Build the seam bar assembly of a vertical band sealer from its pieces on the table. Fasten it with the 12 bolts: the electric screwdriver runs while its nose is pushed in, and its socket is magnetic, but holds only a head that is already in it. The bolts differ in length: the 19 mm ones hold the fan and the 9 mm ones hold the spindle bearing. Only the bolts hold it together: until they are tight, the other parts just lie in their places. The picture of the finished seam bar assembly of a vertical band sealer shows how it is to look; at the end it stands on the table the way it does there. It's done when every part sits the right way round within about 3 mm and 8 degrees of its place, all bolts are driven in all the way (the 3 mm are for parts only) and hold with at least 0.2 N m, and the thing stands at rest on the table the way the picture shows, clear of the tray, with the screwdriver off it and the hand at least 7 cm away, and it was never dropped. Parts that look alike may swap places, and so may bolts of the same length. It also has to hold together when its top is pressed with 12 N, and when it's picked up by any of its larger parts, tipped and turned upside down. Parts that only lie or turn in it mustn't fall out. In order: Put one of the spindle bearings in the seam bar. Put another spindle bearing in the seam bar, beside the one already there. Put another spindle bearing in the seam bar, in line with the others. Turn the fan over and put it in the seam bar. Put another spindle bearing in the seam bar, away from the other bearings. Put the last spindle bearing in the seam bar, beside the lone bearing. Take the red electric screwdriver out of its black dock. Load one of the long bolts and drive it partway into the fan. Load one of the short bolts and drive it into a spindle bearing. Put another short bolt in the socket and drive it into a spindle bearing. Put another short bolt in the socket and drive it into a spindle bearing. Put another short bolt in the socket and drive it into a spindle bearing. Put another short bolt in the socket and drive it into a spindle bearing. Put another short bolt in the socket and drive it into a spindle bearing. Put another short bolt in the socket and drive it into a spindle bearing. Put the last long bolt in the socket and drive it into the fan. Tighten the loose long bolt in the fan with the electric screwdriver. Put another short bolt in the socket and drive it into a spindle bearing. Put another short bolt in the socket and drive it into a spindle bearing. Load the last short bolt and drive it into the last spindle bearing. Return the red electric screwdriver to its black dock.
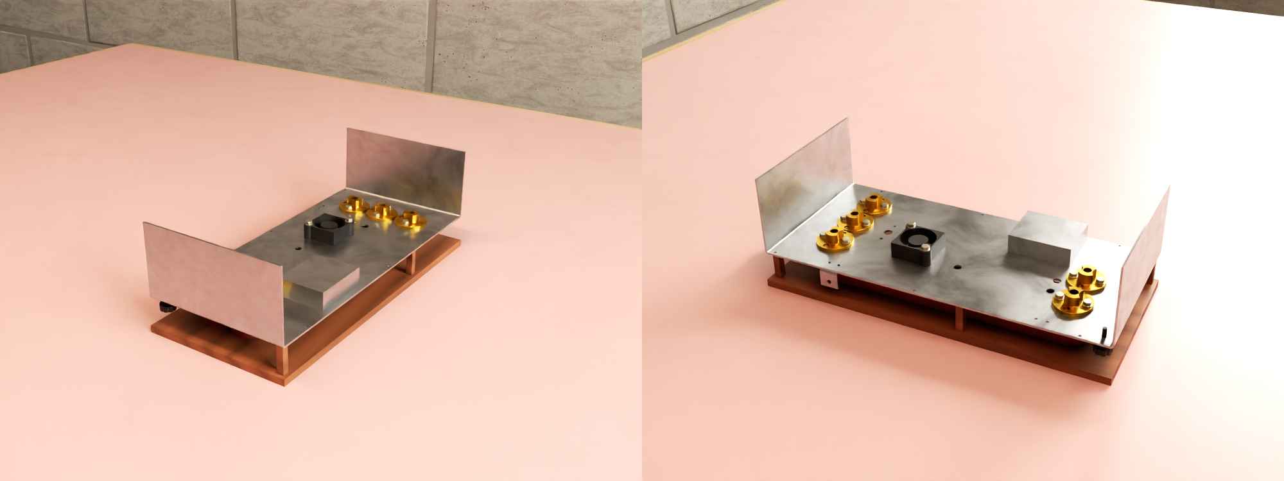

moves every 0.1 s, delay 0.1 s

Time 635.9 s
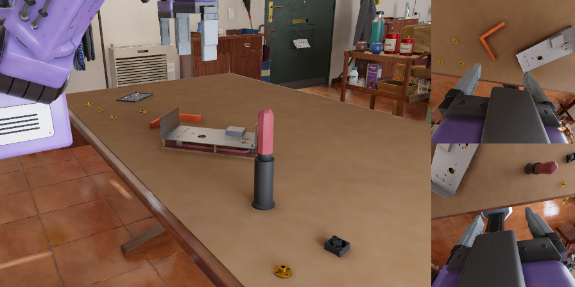C521 R491530444500600500553500415094e480478361 L466536551500600499552499415094e394460515

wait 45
R502501501500501499500
R508502503501502496500
R516505506502504493500
R525507510503506488500e498495506
R534508514504508484500
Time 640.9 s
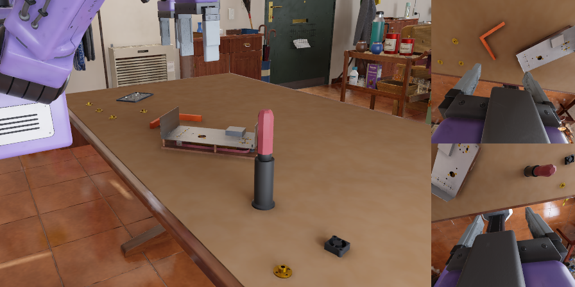C521 R494531445505600501551499414094e480477362 L466536551500600499552499415094e395460515

R542508517506510480500e496491510
R549507521509510477500e496490512
R556505524511510474500e495489513
R560501527514509472500e495488515
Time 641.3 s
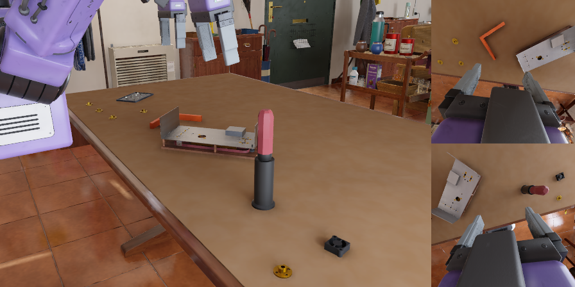C521 R507534451526596506540495409094e479474366 L466536551500600499552499415094e394460515

R561497530516507471500e494488517
R560493534519503470500e493487518
R555490537521499471500e492486519
R547488540522494473500e491486520
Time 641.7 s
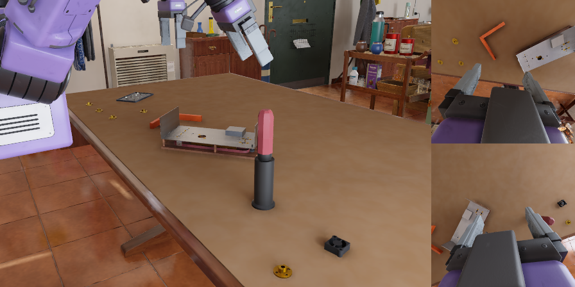C521 R527533461556581519532500405094e477470372 L466536551500600499552499415094e394460515

R537488542521489477500e489486522
R525492542520484482500e488486523
R513498540516479488500e487486524
R500507534512475495500e486487523
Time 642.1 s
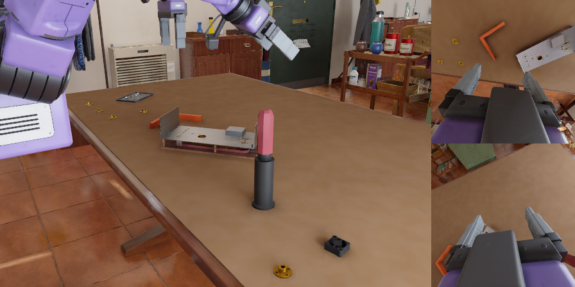C521 R540530474570558542544512411094e473465380 L466536551500600499552499415094e395460515

R492513525508474502500e486488521
R488515514505476509500e487490516
R487514501502479515500
R487516488497483519500e488493508
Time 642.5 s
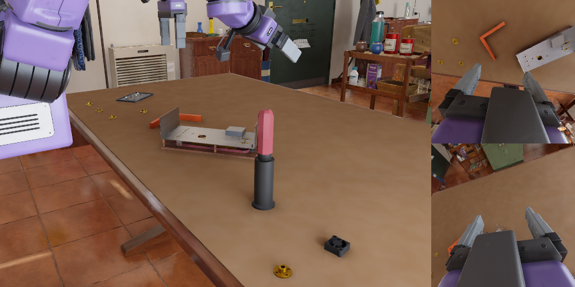C521 R538534482554554565566521428094e469462386 L466536551500600499552499415094e395460515

R487517475492486522500e487493506
R487520461485490524500e487493506
R487520451481495524500e487493506
R488515445478500524500e487493505
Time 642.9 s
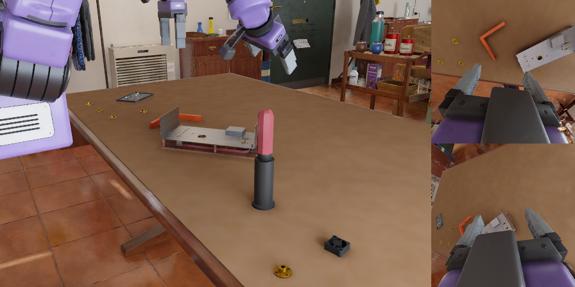C521 R534539475528570566570532436094e465460387 L466536551500600499552499415094e395460515

R489508442476504522500e488494504
R491502440475507520500e488494504
R493497439475509517500e489495503
R495495439475511515500e490496503
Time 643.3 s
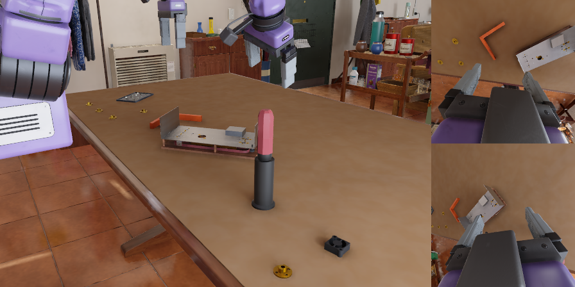C521 R530542456511589545559530426094e461458388 L466536551500600499552499415094e395460515

R496492441475512512500e491496503
R497490445477513509500e492497503
R498488450479512507500e493497503
R499488457482511505500e494498502
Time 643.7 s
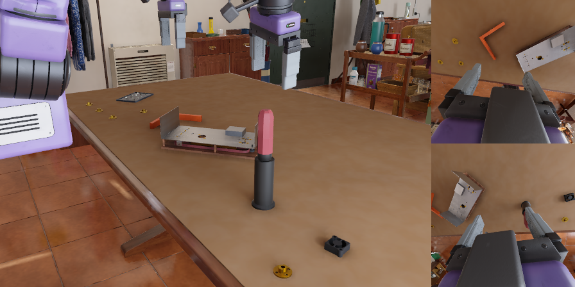C521 R529540437503598519545516412094e458456388 L466536551500600499552499415094e395460515

R499489465485509503500
R500492474488507502500e497499502
R500494483492505501500
hold
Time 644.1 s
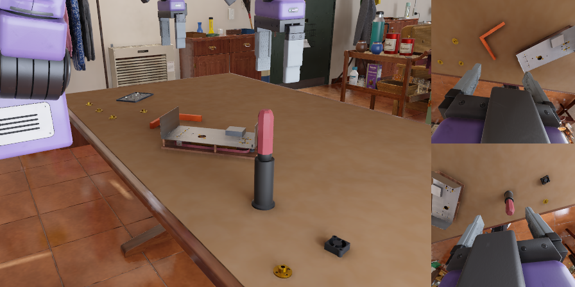C521 R528536425500600503536502407094e456456388 L466536551500600499552499415094e395460515

hold
hold
hold
hold
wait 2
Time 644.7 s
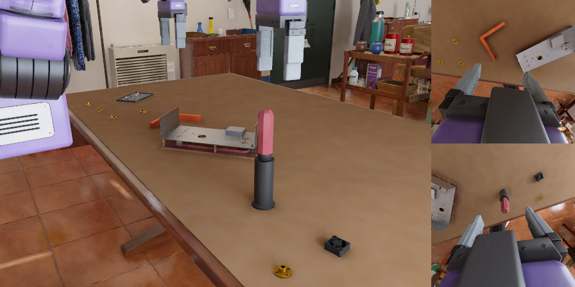C521 R529536424500600500534500406094e456456389 L466536551500600499552499415094e395460515

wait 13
R500502500 L498501502500499500500
R500507500 L494504504500498500500
R499513500 L486509510500496500500
R499517500 L478515516500494500500
R499518500 L469520523500491500500
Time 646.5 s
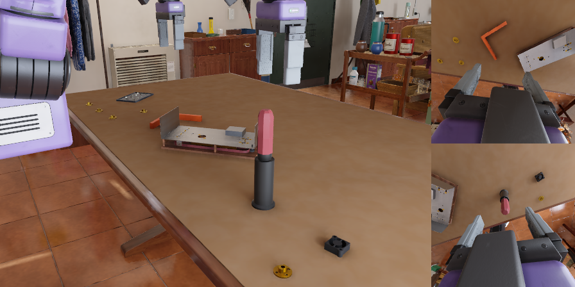C521 R528539424500600500534500406094e457456389 L463539554500600499555499417094e393459515

R500518500 L462525528500489500500
R499514500 L457528532500487500500
R499509500 L454531534500487500500
L453532536500486500500
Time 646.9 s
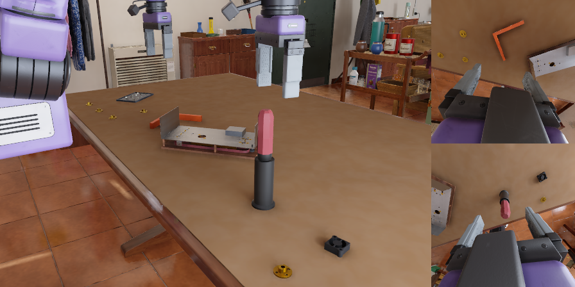C521 R528544424500600500534500406094e459457389 L450548564500600499566499425094e388459519

R500501500 L453532537500486500500
L454532537500486500460
L455532537501486501460
L455532536501486501467
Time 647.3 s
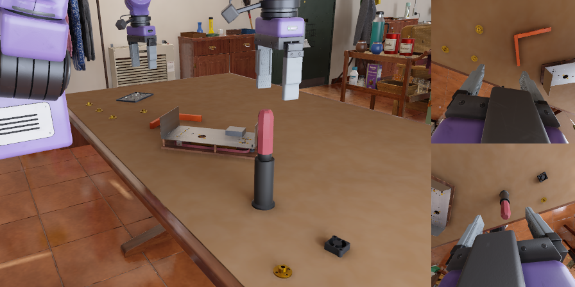C521 R528545424500600500534500406094e459457390 L435558576501600498577498436054e384460525

L454532535501486501500
L453532535500486500500
L453532535500487500500
L453531535500486500500
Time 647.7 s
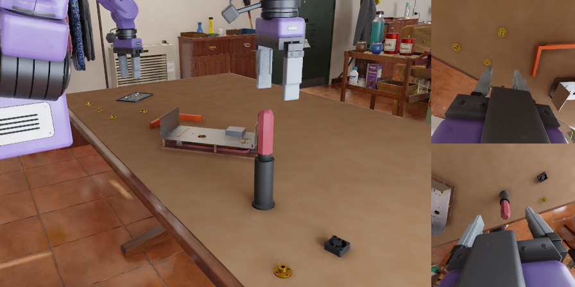C521 R528545424500600500534500406094e459457390 L420569587501600498586499449046e382464533

L454531536501486500500
L455530536501486500500
L455531536501486501500
L456531536501486501500
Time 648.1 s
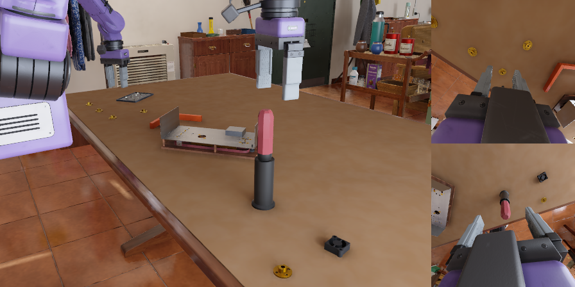C521 R528545424500600500534500406094e459457390 L405579599501600499593499463046e378470541

L456532535501486500500
L458531532501487500500
L462528529500488500500
L468523524500491500500
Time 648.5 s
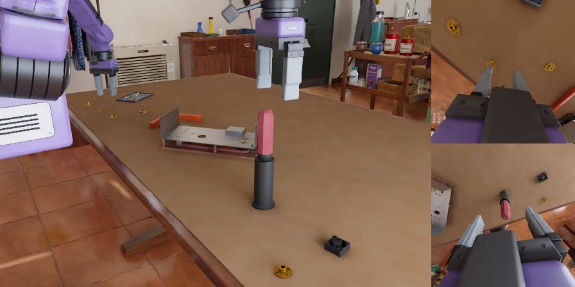C521 R528545424500600500534500406094e459457390 L392589610501600499598499478046e375478550

L476516518501493500500
L484510512
L492504506501497500500
hold
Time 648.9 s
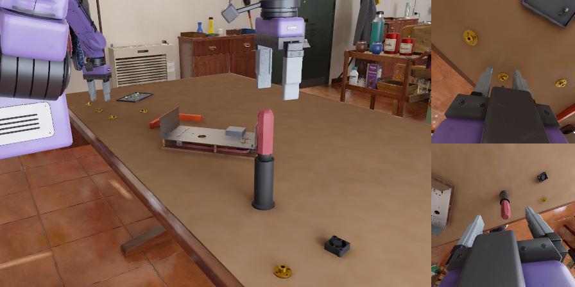C521 R528545424500600500534500406094e459457390 L385594615501600499599499484046e372482554

hold
hold
hold
L500500500
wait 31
L500500500500502500500
L501500499500505500500
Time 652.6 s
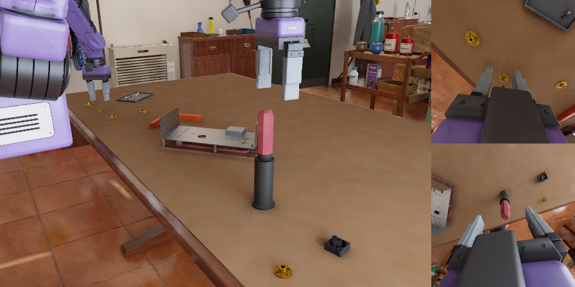C521 R528545424500600500534500406094e459457390 L385594615501600499599499484046e372482554

L501501497500510500500
L502502494500517500500
L501503491500525500500e487498500
L501504489500532500500
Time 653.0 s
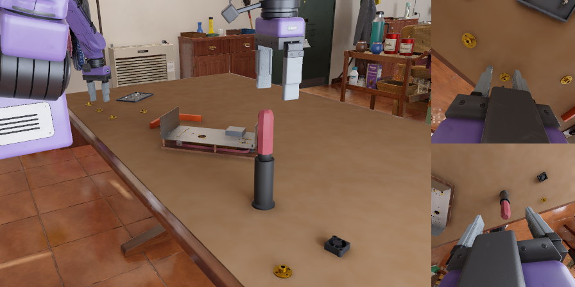C521 R528545424500600500534500406094e459457390 L385594613501600499595499468046e371482554

L500505487500537500500
L500506486500540500500
L500506486500539500478
L501507487500536500500
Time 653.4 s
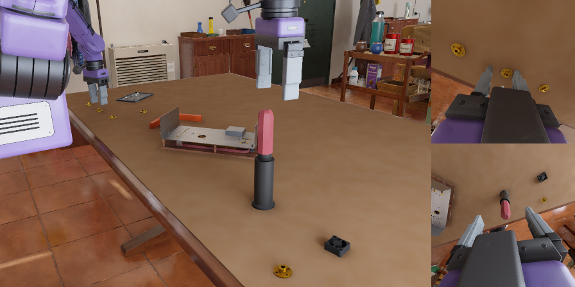C521 R528545424500600500534500406094e459457390 L385596609500600499573499432028e365482554

L501508488500530500500
L501509491500522500500
L501508495500515500500
L501507498
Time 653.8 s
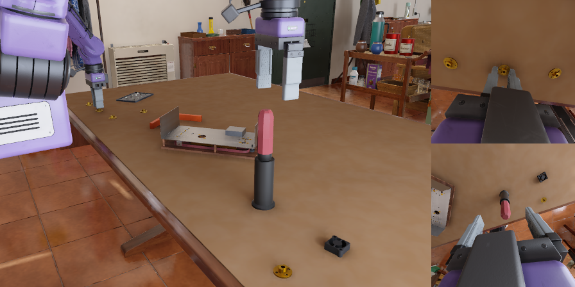C521 R528545424500600500534500406094e459457390 L385599606500600499550499414024e362482554

L500506499
hold
hold
hold
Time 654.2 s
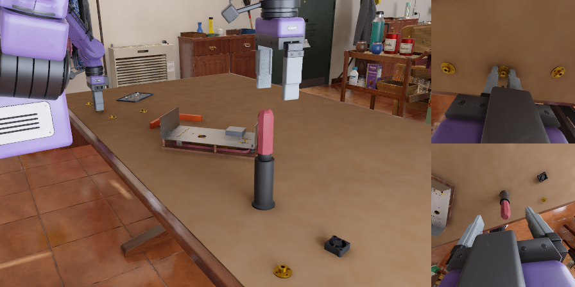C521 R528545424500600500534500406094e459457390 L385600606500600499548499412024e362483555

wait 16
L500501499
L500503499
L500504499
hold
L500503500
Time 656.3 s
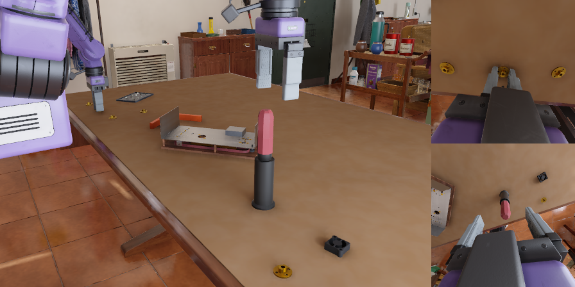C521 R528545424500600500534500406094e459457390 L385601606500600499548499412024e362484555

L500503500
L500500500
hold
hold
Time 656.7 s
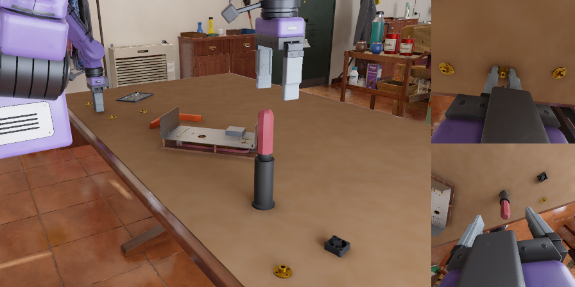C521 R528545424500600500534500406094e459457390 L386601606500600499548499412024e362484555

hold
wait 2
L500500500500500500476
hold
hold
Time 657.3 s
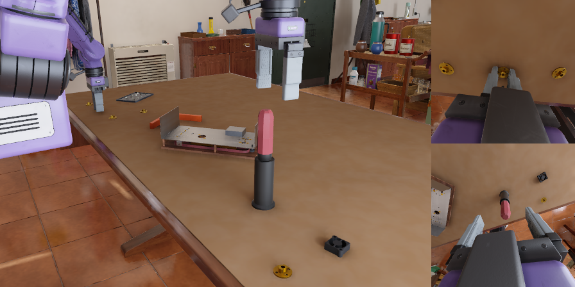C521 R528545424500600500534500406094e459457390 L386601606500600499548499412010e362484555

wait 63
L500500500
L500498500
L500496500
L500492500
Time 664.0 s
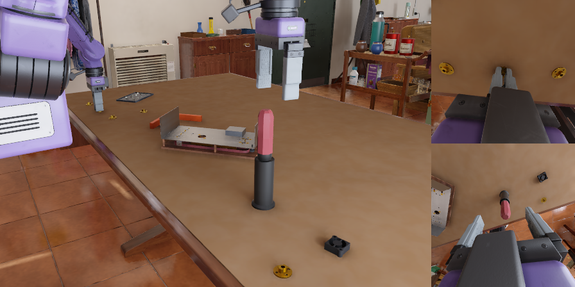C521 R528545424500600500534500406094e459457390 L386601606500600499548499412010e362483555

L501490500
L506487502500502500500
L513487504500506500500
L524487509500511500500
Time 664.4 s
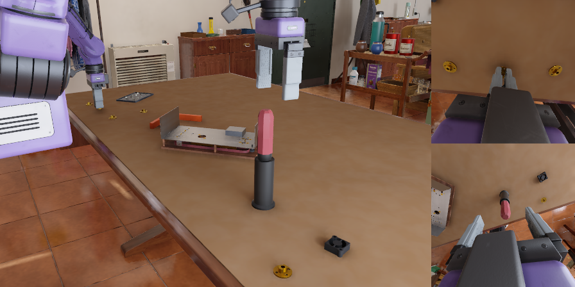C521 R528545424500600500534500406094e459457390 L387597606500600499546499411010e362482554

L535489513500515500500
L547491518500520500500
L555493520500523500500
L560494521500526500500
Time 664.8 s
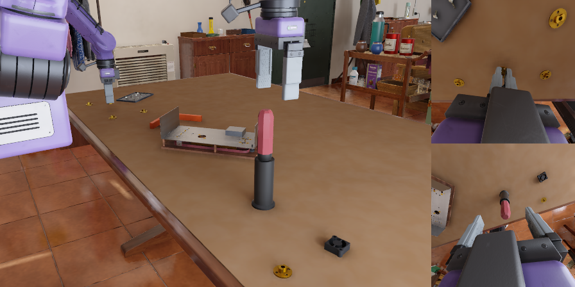C521 R528545424500600500534500406094e459457390 L400594611500600499527499404010e367485556

L561494519500526499500
L562494514500527499500
L562495506501526499500
L563496497501527499500
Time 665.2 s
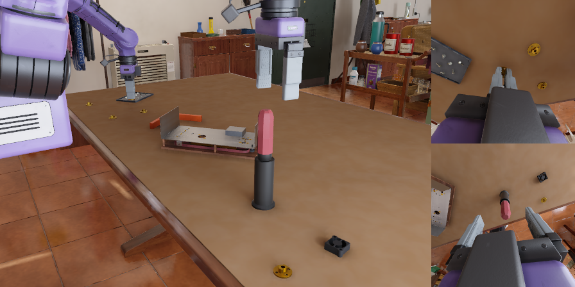C521 R528545424500600500534500406094e459457390 L420592617499600498497498400010e378493560

L564497488501527499500
L563497481500527499500
L562497476500527499500
L562497473500527499500
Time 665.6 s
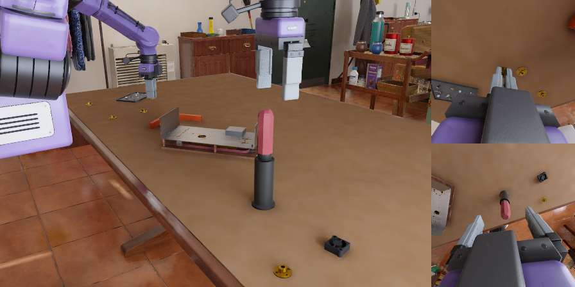C521 R528545424500600500534500406094e459457390 L441591612499600499467499405010e389497559

L561497472500527500500
L559497469500527500500
L556496465500526500500
L550495458500526499500
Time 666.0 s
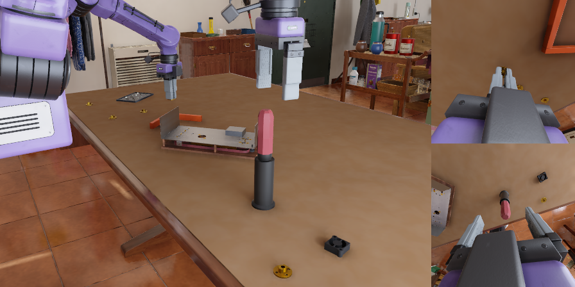C521 R528545424500600500534500406094e459457390 L460590603499600499440499420010e401500555

L544494453500526499500
L538495447500527499500
L535495444500527500500e514491487
L533495442500527500500
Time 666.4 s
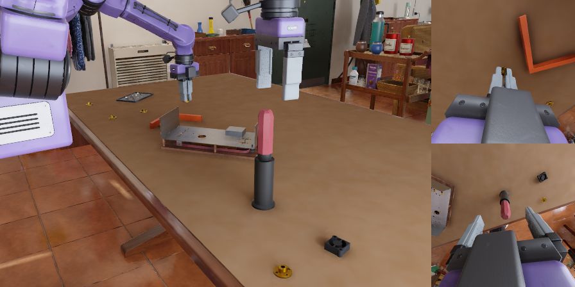C521 R528545424500600500534500406094e459456390 L474589586499600500419499441010e407498550

L531495441500527500500
L528495440500527500500
L523496439500527500500
L515496439499527500500
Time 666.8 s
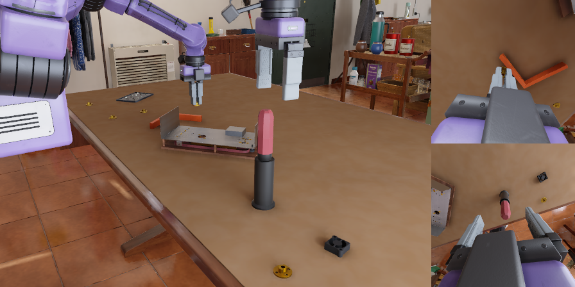C521 R528545424500600500534500406094e459456390 L484587567499600500405499469010e412495545

L506496439499526500500
L496496439499526500500
L489496438500526500500
L484495437500527500500
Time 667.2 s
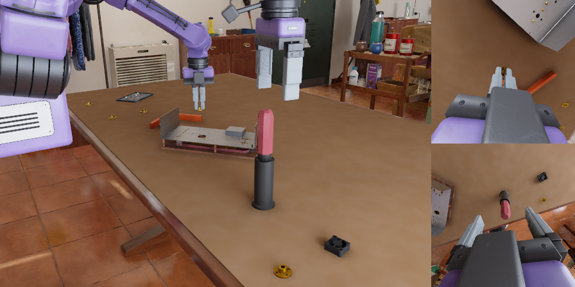C521 R528545424500600500534500406094e459456390 L484586547499600500400499498010e412489541

L483496438500526500500
L484498445499523500500
L486502454499519500500e498493494
L490507467499514501500
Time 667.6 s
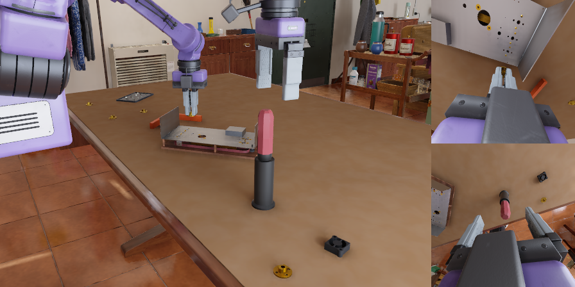C521 R528545424500600500534500406094e459456390 L479585528500600501403500525010e410483538

L494510478500509501500
L497512489
L498512495
L499510499
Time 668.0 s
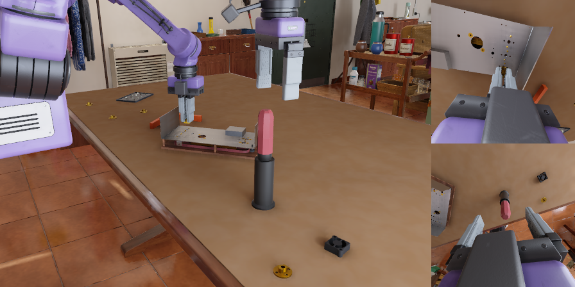C521 R528545424500600500534500406094e459457390 L478589523499600501405499532010e412484537

L499507501
hold
hold
hold
